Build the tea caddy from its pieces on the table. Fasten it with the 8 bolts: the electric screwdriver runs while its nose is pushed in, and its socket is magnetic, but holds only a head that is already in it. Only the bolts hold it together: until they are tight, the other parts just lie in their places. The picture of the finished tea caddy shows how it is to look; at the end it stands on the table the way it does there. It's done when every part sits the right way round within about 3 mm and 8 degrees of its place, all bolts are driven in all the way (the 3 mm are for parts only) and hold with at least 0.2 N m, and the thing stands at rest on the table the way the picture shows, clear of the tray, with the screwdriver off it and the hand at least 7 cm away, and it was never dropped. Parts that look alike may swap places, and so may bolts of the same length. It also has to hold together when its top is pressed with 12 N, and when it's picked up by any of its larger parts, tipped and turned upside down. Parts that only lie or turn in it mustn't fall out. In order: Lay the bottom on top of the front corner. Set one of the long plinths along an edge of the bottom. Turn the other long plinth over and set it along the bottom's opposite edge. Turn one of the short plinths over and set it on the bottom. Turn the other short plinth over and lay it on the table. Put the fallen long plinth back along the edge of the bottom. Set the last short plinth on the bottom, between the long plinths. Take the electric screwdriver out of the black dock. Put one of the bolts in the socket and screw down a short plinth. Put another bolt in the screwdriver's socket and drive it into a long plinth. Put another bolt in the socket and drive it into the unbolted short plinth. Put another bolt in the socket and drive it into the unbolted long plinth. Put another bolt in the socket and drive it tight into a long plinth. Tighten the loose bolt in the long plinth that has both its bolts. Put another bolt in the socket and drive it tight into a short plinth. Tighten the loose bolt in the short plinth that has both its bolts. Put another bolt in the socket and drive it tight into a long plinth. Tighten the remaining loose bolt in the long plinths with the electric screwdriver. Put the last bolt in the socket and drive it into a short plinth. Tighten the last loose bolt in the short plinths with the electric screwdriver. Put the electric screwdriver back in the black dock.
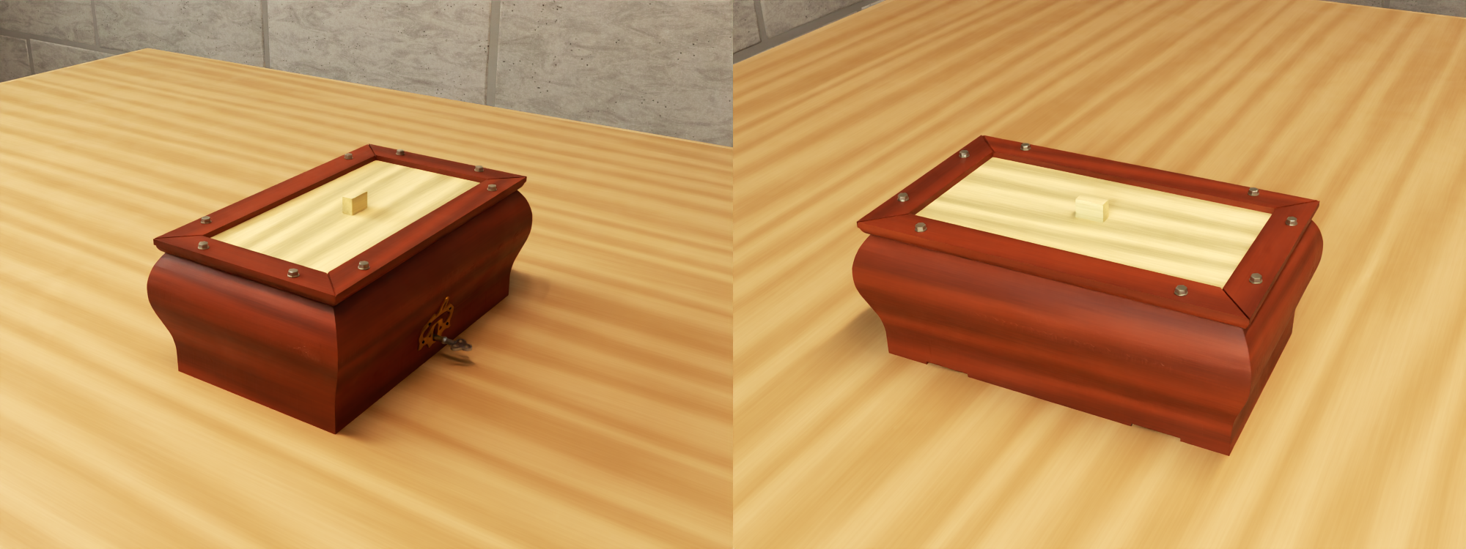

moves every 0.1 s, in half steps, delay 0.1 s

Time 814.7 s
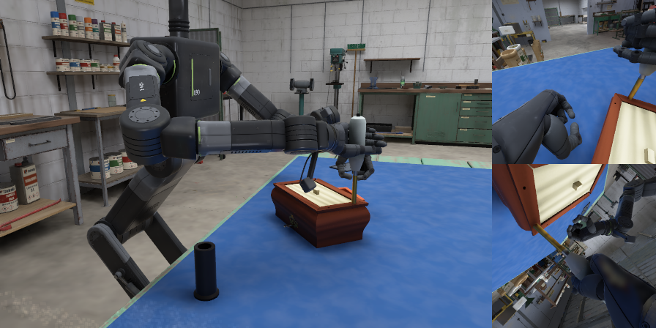C514 R576545452600505498501520598000t517563617i520579626m504544623r488560620l472586610e450532428 L573574493483588455407501536002t517465606i518441608m507457574r490460566l479461559e531552599

hold
hold
hold
hold
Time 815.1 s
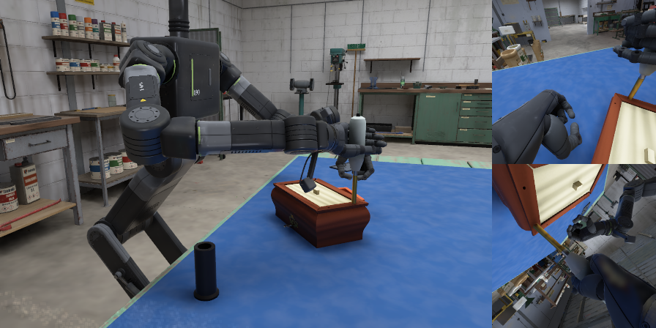C514 R576545452600505498501520598000t517563617i520579626m504544623r488560620l472586610e450532428 L573574493483588455407501536002t517465606i518441608m507457574r490460566l479461559e531552599

hold
Rt504524483
hold
hold
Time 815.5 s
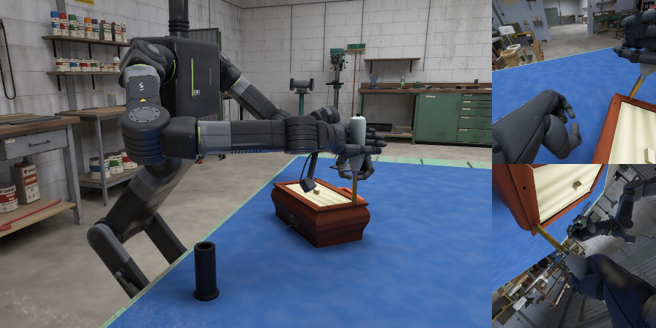C514 R576545452600505498501520598000t517565616i520579626m504544623r488560620l472586610e450532428 L573574493483588455407501536002t517465606i518441608m507457574r490460566l479461559e531552599

hold
hold
hold
hold
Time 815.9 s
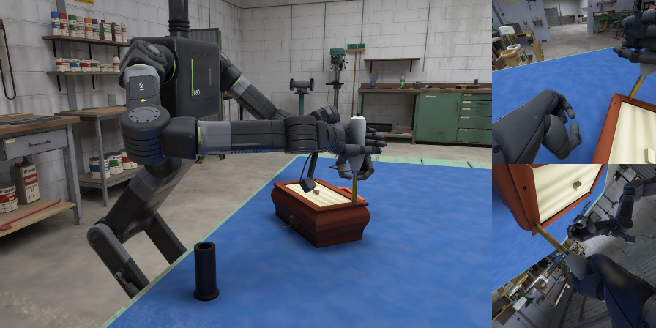C514 R576545452600505498501520598000t518565616i520579626m504544623r488560620l472586610e450532428 L573574493483588455407501536002t517465606i518441608m507457574r490460566l479461559e531552599

hold
hold
hold
hold
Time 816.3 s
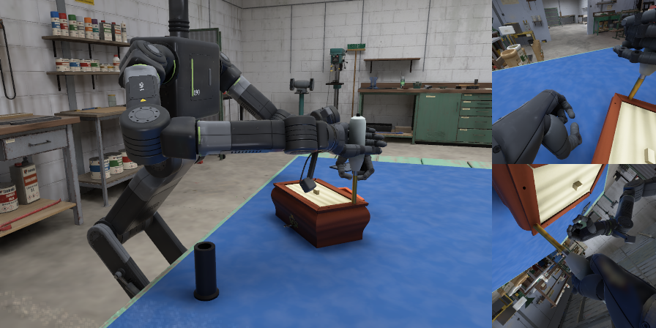C514 R576545452600505498501520598000t518565616i520579626m504544623r488560620l472586610e450532428 L573574493483588455407501536002t517465606i518441608m507457574r490460566l479461559e531552599

hold
Rt503523484m502489494
R499500503
R499496503
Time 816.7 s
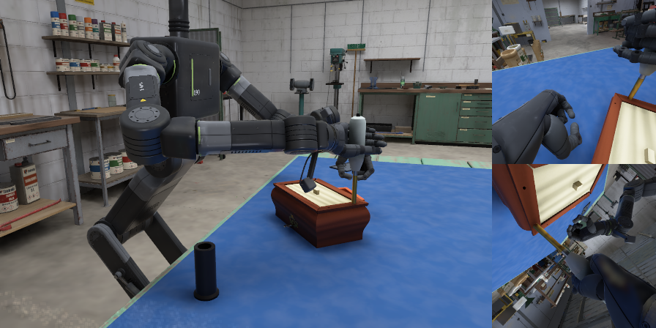C514 R576545452600505498501520598000t517565616i520579626m504544622r488560620l472586610e450532428 L573574493483588455407501536002t517465606i518441608m507457574r490460566l479461559e531552599

R496492501
R494488502m501490495
R495482504
R497474503
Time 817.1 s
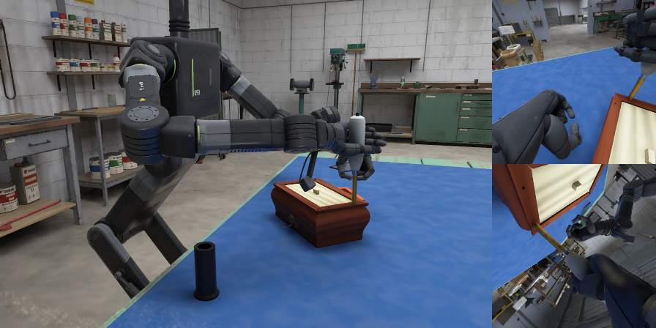C514 R575543451600505498501520598000t518565616i520579626m505544623r488560620l472586610e449532427 L573574493483588455407501536002t517465606i518441608m507457574r490460566l479461559e531552599

R498472505
R500476504
R499482503i501495500
R499486503
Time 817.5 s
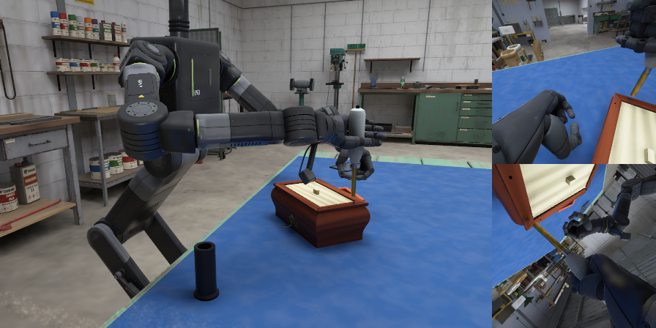C514 R575539452600505498501520598000t518565616i520579626m505545623r488560620l472586610e449529426 L573574493483588455407501536002t517465606i518441608m507457574r490460566l479461559e531552599

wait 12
Rt501523484
hold
hold
hold
hold
hold
hold
hold
hold
Rm501489494
hold
hold
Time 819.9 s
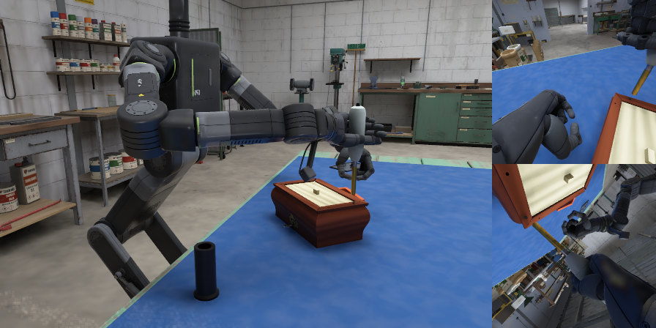C514 R575539452600504498501520598000t518565616i521579626m504544622r488560620l472586610e449529426 L573574493483588455407501536002t517465606i518441608m507457574r490460566l479461559e531552599

hold
hold
hold
Rt502523484
hold
hold
hold
hold
hold
hold
hold
hold
hold
hold
hold
Rm501489494
hold
hold
hold
hold
hold
hold
hold
hold
hold
hold
hold
hold
hold
hold
hold
hold
hold
hold
hold
hold
hold
hold
Rt502523484
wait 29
R499492503 L499496503
R499484503 L500490506
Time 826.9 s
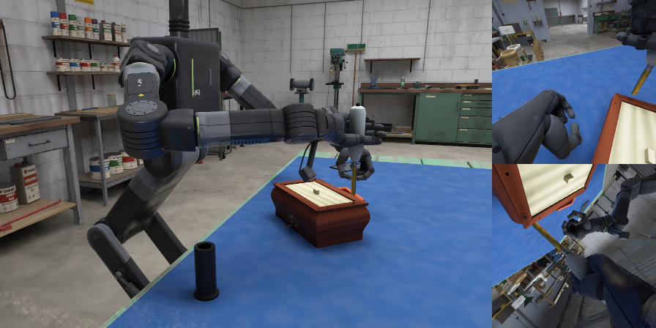C514 R575539452600504498501520598000t518564616i521579626m505544622r488560620l472586610e449529426 L573574493483588455407501536002t517465606i518441608m507457574r490460566l479461559e531552599

R498472507 L501480513498500501500
R498462518503498501500 L502466523496500501500
R498454535505496502500 L503450531494500502500e513484529
R498458556510494503500 L510434537494500502500
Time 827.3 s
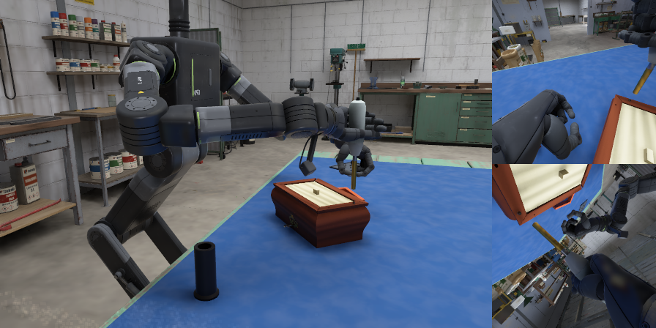C514 R575533454600504499500519598000t518564616i521579626m505544622r488560620l472586610e450525425 L574569496483587453407501536002t517465606i518441608m507457574r490460566l479461559e533550603

R498466574514492503500 L513426540494500502500
R499478588517490504500 L512428536494500502500
R500482594519488505500 L510436531494500502500
R499484599519488504500 L507456523
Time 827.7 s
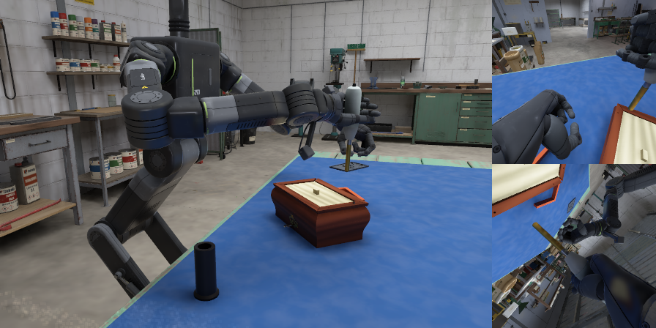C514 R576528469600506505494509599000t518564616i521579626m505544622r488560620l472586610e454525426 L576555503482585450407501536002t517465606i518441608m507457574r490460566l479461559e536546608

R499482597519488504500 L504472516498500501500
R497482600519486504500 L501486508
R499484599519488504500
R498486601519488505500
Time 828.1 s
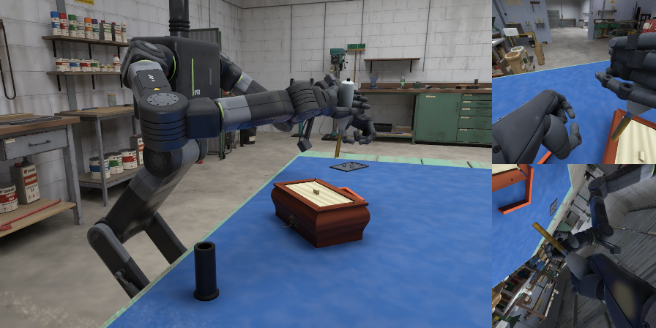C514 R576526489599507515485496599000t518564616i521579626m505544622r488560620l472586610e462527429 L577551506482584449407501536002t517465606i518441608m507457574r490460566l479461559e537544609

R499484599519488505500
R497484598519488504500
R496488596519488504500
R496492574514490503500
